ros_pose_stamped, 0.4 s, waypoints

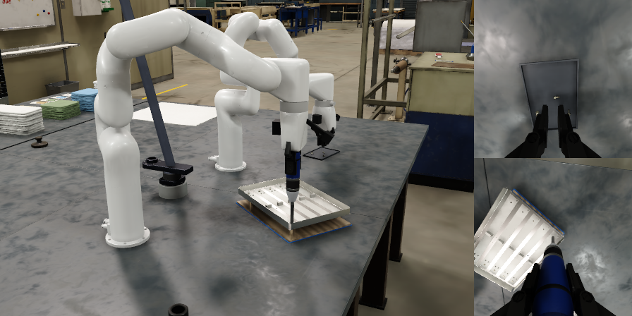R 484 -125 981, 1 0 -100, 9 -100 0, 38. L 345 634 823, 1 0 -100, 94 -34 1, 14. Camera 911 -1338 1432, -42 85 -32, 90 44 -1
right_pose: {position: {x: 0.4835, y: -0.1246, z: 0.9812}, orientation: {x: 0.999, y: 0.045, z: 0.004, w: 0.001}}
right_gripper: {position: 0.0375}
left_pose: {position: {x: 0.3450, y: 0.6341, z: 0.8233}, orientation: {x: 0.819, y: 0.574, z: 0.002, w: 0.002}}
left_gripper: {position: 0.0140}

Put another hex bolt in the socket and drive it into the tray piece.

right_pose: {position: {x: 0.4839, y: -0.1256, z: 0.9759}, orientation: {x: 0.999, y: 0.045, z: 0.003, w: 0.003}}
right_gripper: {position: 0.0012}
left_pose: {position: {x: 0.3449, y: 0.6341, z: 0.8232}, orientation: {x: 0.819, y: 0.574, z: 0.002, w: 0.002}}
